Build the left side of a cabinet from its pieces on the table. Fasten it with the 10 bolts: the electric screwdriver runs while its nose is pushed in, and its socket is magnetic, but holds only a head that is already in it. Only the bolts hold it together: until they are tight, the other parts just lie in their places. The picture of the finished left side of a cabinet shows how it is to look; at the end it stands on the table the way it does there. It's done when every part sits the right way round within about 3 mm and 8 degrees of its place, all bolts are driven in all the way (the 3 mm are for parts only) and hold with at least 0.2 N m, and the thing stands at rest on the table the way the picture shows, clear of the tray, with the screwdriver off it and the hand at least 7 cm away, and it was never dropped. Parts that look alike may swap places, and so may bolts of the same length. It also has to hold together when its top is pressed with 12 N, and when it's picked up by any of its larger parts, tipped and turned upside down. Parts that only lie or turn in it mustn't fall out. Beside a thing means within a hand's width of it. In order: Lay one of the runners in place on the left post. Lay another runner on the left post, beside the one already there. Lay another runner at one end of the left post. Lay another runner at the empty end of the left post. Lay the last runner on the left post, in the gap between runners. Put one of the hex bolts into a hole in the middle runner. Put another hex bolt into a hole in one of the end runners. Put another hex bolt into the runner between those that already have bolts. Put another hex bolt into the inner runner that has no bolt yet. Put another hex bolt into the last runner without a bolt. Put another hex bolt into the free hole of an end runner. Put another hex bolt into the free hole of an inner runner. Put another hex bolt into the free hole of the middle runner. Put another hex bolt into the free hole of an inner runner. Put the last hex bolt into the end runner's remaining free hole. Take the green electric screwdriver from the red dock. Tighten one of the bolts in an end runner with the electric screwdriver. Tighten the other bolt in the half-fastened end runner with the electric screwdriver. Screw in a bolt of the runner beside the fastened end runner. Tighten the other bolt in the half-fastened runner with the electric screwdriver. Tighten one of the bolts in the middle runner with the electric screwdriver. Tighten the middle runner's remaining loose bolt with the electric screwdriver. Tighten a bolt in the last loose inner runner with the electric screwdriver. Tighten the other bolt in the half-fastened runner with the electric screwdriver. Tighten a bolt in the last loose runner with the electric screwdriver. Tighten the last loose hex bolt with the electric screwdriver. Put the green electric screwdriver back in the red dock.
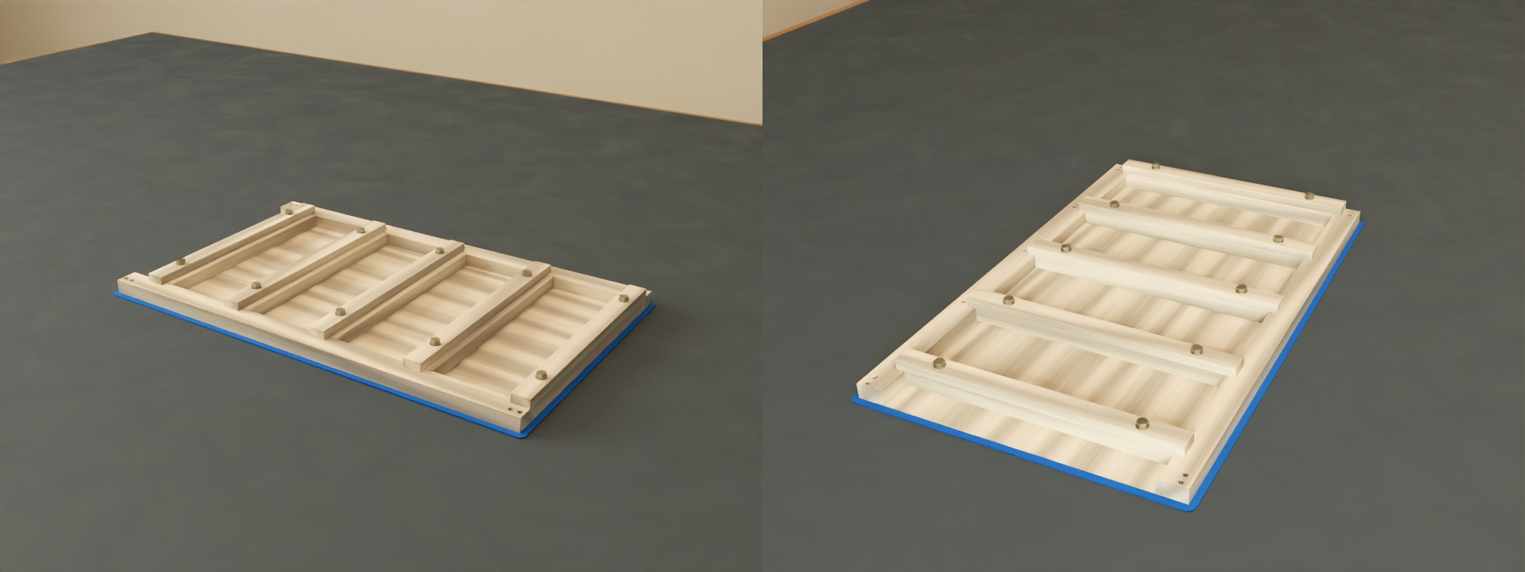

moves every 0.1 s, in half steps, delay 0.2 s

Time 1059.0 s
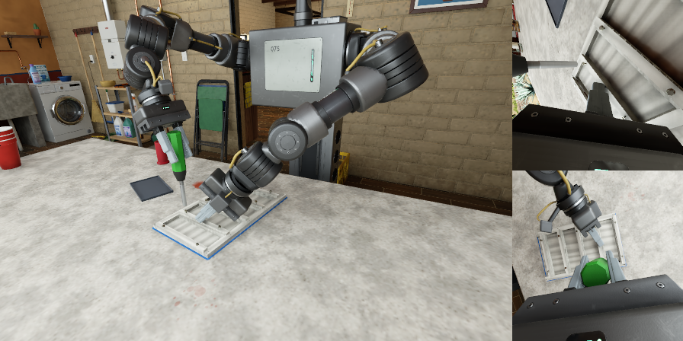C523 R456554398535589473440500420031e426480480 L462591391431570519568571482000e564508389

hold
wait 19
R500500500
R499506501
R497512500e500500500
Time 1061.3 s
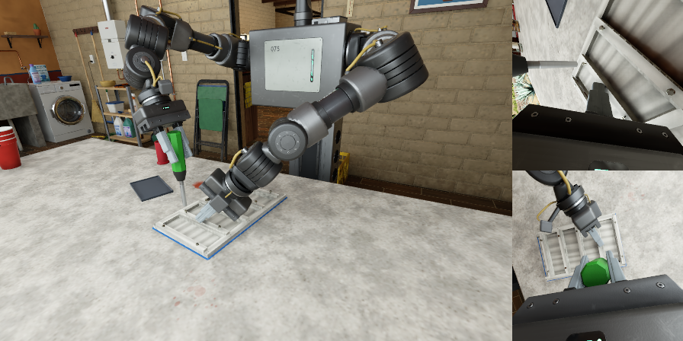C523 R456554398535589473440500420031e426480480 L462591391431570519568571482000e564508389

R496514499
R499512499
R499508499
R500506500
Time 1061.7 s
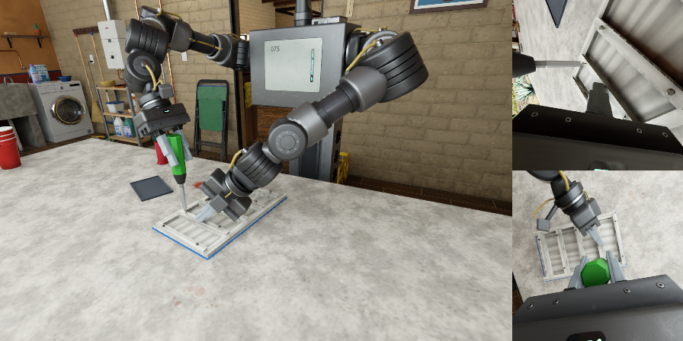C523 R456557398535590473440500420031e426480480 L462591391431570519568571482000e564508389

R499504499
R500504500
hold
R501500499
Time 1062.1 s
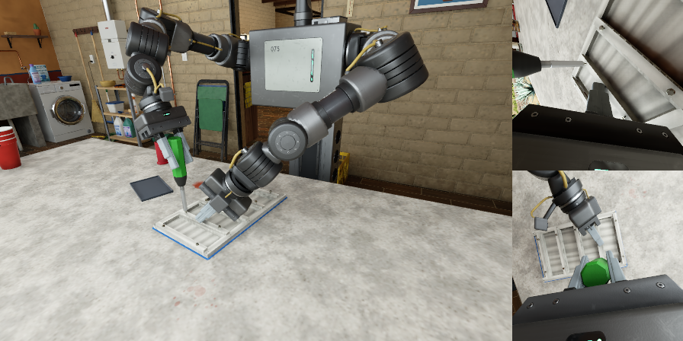C523 R456558398536589473440500420031e426481479 L462591391431570519568571482000e564508389

hold
R503500497
hold
R501500499
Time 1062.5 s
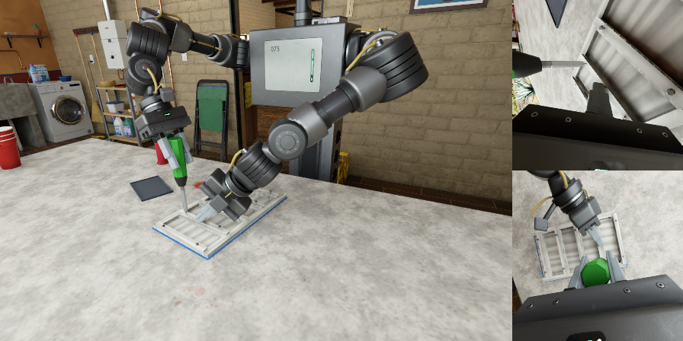C523 R456558398535590473440500420031e426481479 L462591391431570519568571482000e564508389

hold
hold
hold
hold
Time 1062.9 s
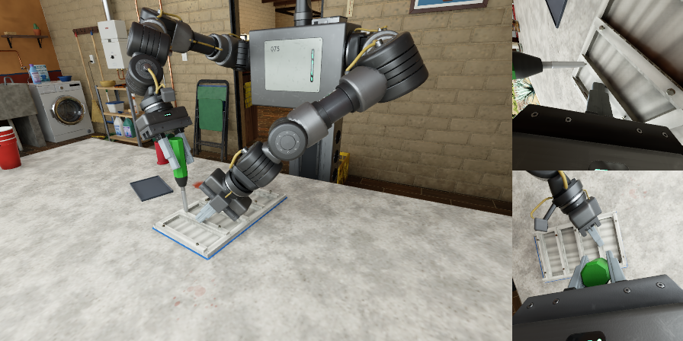C523 R457558398535590473440500420031e426481479 L462591391431570519568571482000e564508389

hold
hold
hold
hold
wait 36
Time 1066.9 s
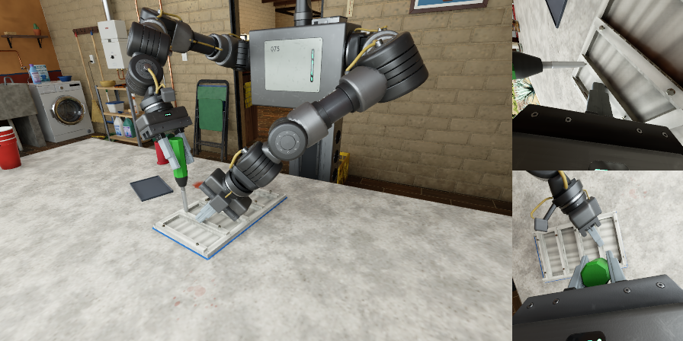C523 R457558398535590473440500420031e426481479 L462591391431570519568571482000e564508389

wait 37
R499504499
R499508499
R500510500
R500510500
R499512499
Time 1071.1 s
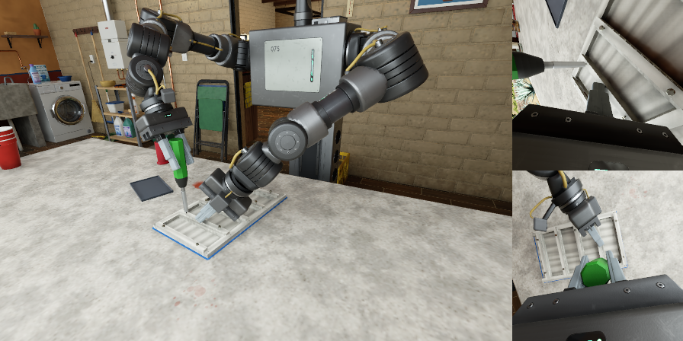C523 R457559398535590473440500420031e426481479 L462591391431570519568571482000e564508389

hold
hold
hold
hold
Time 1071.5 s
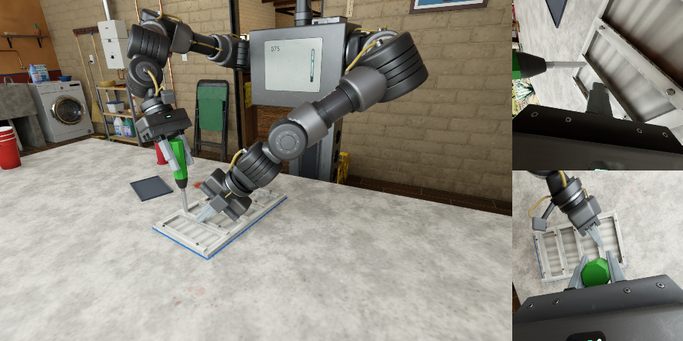C523 R457559398535590473440500420031e426482479 L462591391431570518568571481000e564508389

hold
hold
hold
hold
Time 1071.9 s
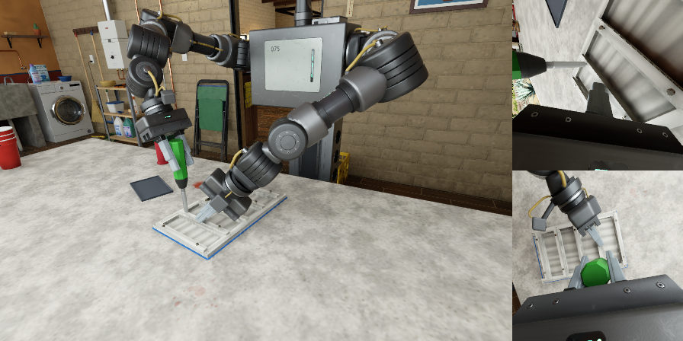C523 R457559398535590473440500420031e426482479 L462591391431570518568571481000e564508389

hold
hold
hold
hold
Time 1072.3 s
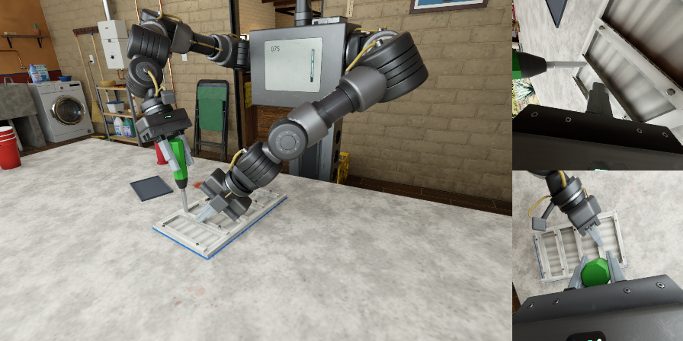C523 R457559398535590473440500420031e426482479 L462591391431570518568571481000e564508389

hold
hold
hold
hold
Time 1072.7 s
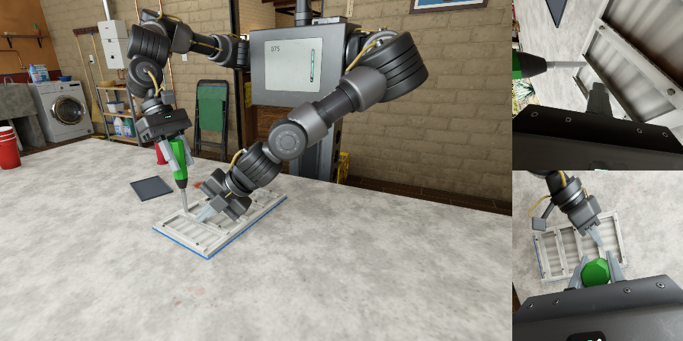C523 R457559398535590473440500420031e426482479 L462591391431570518568571481000e564508389

hold
hold
hold
hold
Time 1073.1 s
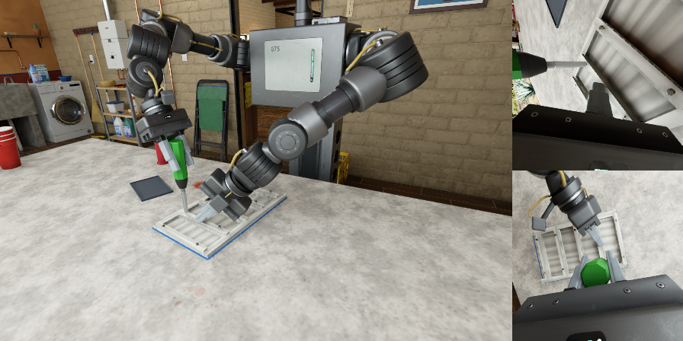C523 R457559398535590473440500420031e426482479 L462591391431570518568571481000e564508389

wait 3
R499508499
hold
hold
R500508500
hold
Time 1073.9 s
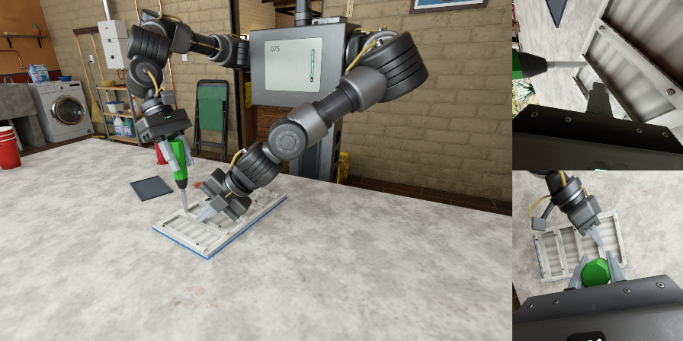C523 R457560398535590473440500420031e426482479 L462591391431570518568571481000e564508389

hold
R499508499
hold
R499510499
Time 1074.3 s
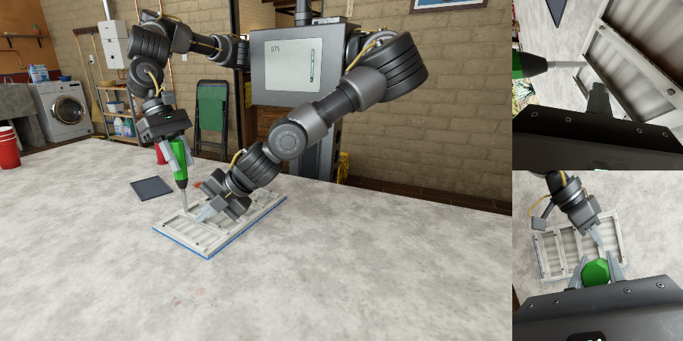C523 R457560398535590473440499420031e426482479 L462591391431570518568571481000e564508389

hold
hold
hold
hold
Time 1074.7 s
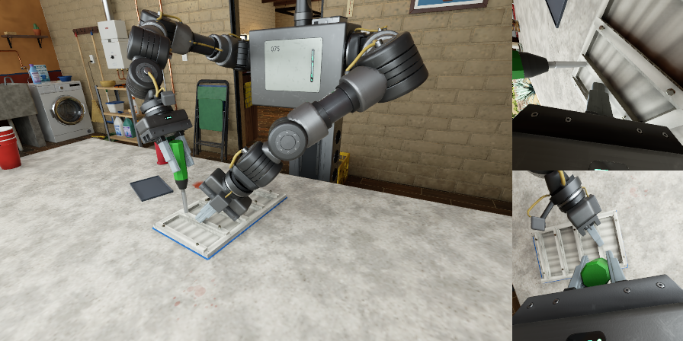C523 R457560398535590473440500420031e426482479 L462591391431570518568571481000e564508389

R499510499
hold
hold
hold
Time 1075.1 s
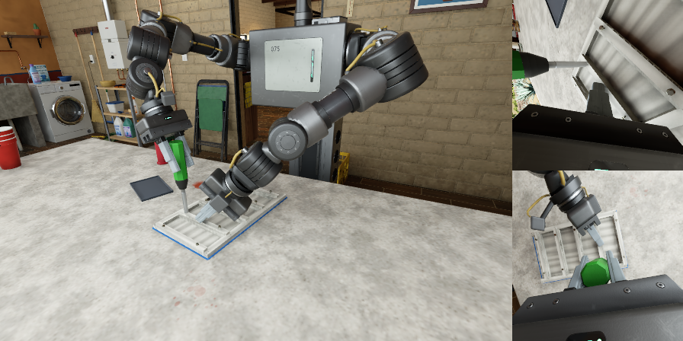C523 R456560398535590473440500420031e426482479 L462591391431570518568571481000e564508389

hold
hold
R500510500
hold
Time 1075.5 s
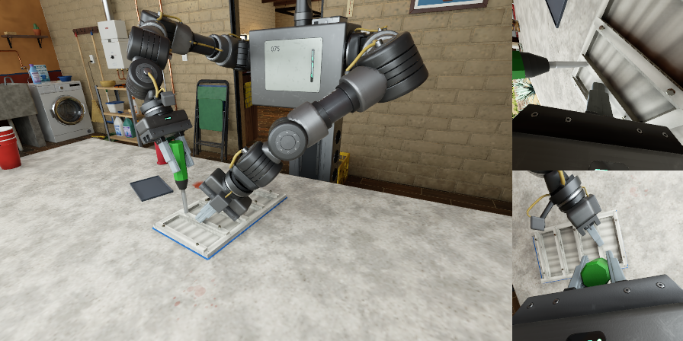C523 R456560398535590473440500420031e426483479 L462591391431570518568571481000e564508389

hold
hold
hold
R499510499
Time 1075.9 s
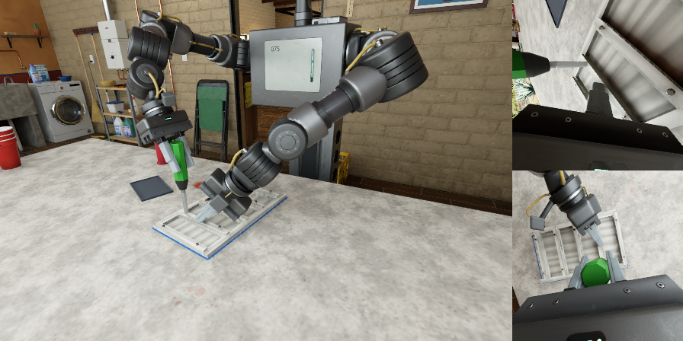C523 R457560398535590473440499420031e426483479 L462591391431570518568571481000e564508389

hold
hold
hold
hold
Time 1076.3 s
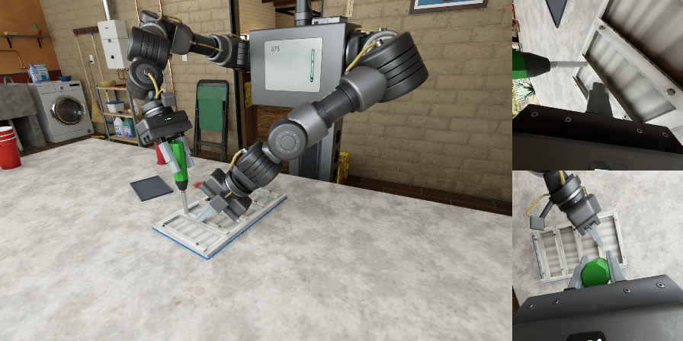C523 R457561398535590473440500420031e426483479 L462591391431570518568571481000e564508389

R499510499
hold
hold
hold
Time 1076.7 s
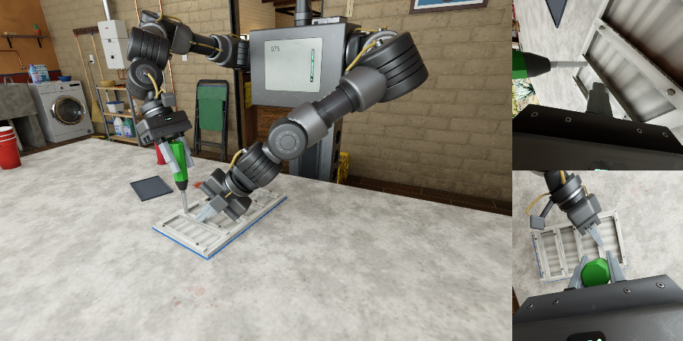C523 R456561398535590473440500420031e426483479 L462591391431570518568571481000e564508389

hold
R500510500
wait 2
R499510499
hold
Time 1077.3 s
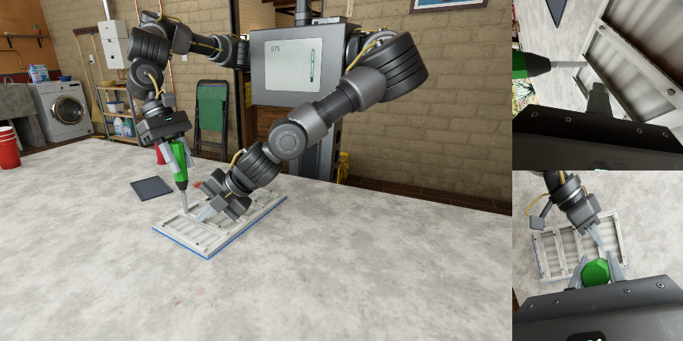C523 R457561398535590473440499420031e426483479 L462591391431570518568571481000e564508389

hold
hold
R500512497
hold
hold
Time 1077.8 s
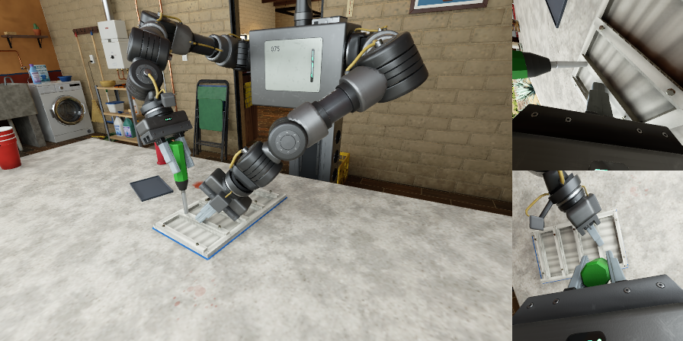C523 R456561398535590473440500420031e426483479 L462591391431570518568571481000e564508389

R500510500
hold
hold
hold
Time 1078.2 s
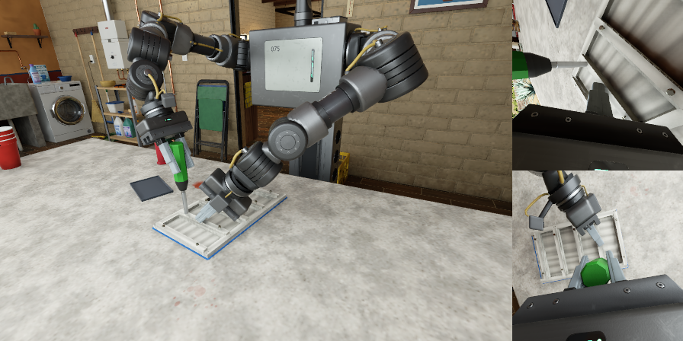C523 R457561398535590473440500420031e426483478 L462591391431570518568571481000e564508389

hold
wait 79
R499508499
R500504500
R500496500
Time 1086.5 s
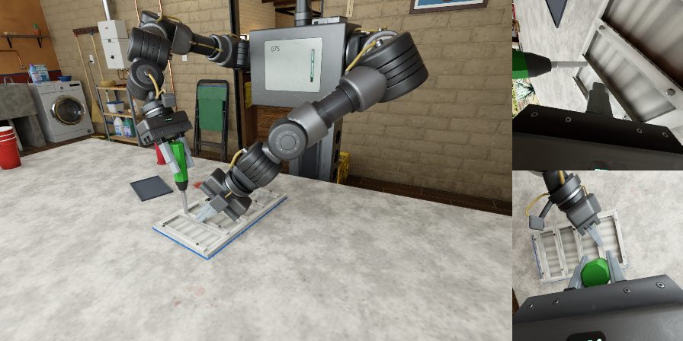C523 R457561398535590473440500420031e426483479 L462591391431570518568571481000e564508389

R501488499
R501480496 L500506500
R504468493 L501498499
R513470482 L506490506
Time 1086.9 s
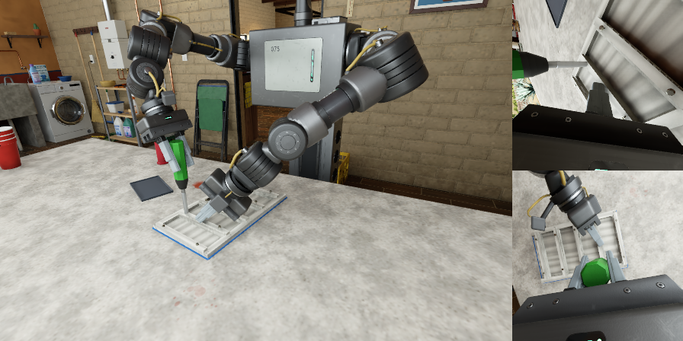C523 R457560398535590473440499420031e426482479 L462591391431570518568571482000e564508389

R525480463 L513478515
R544490447 L526476534
R560496442 L543482553e537476488
R573498446 L547496561
